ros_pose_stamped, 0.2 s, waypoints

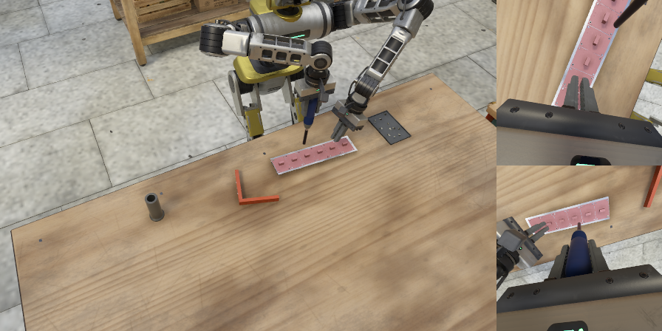R 413 -78 994, -1 0 -100, 0 -100 0, 32. L 430 34 842, 7 -37 -93, -98 -20 0, 6. Base. Camera 1167 -568 1876, -56 21 -80, 35 94 0
right_pose: {position: {x: 0.4130, y: -0.0781, z: 0.9942}, orientation: {x: 1.000, y: 0.001, z: -0.003, w: 0.001}}
right_gripper: {position: 0.0319}
left_pose: {position: {x: 0.4302, y: 0.0341, z: 0.8418}, orientation: {x: 0.760, y: -0.621, z: 0.148, w: 0.122}}
left_gripper: {position: 0.0060}
base: {forward: 0.0000, left: 0.0000, turn_left: 0.000}

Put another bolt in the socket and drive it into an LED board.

right_pose: {position: {x: 0.4191, y: -0.0324, z: 1.0062}, orientation: {x: 1.000, y: 0.001, z: -0.001, w: 0.000}}
right_gripper: {position: 0.0000}
left_pose: {position: {x: 0.4320, y: 0.0809, z: 0.8413}, orientation: {x: 0.802, y: -0.583, z: 0.105, w: 0.076}}
left_gripper: {position: 0.0080}
